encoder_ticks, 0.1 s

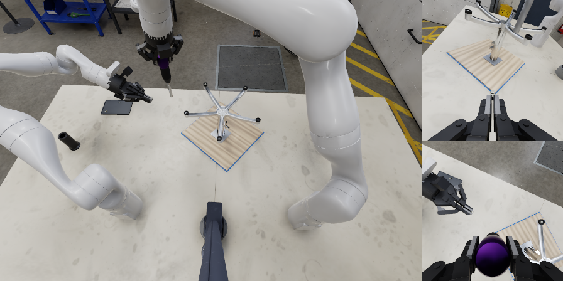R joints 45 37 -35 46 36 85 136, 444 189 1160, 34 17 -93, 43 -90 -1, 36. L joints -58 65 -56 89 -8 72 97, 474 312 936, -14 -87 -47, -96 1 26, 2. Camera -93 4 1570, 51 3 -86, 6 -100 0
2564,2472,1653,2572,2452,3013,3598,36,1385,2782,1407,3063,1959,2866,3156,2

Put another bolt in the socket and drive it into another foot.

2563,2471,1653,2570,2452,3015,3599,27,1373,2851,1343,3115,1933,2826,3256,0
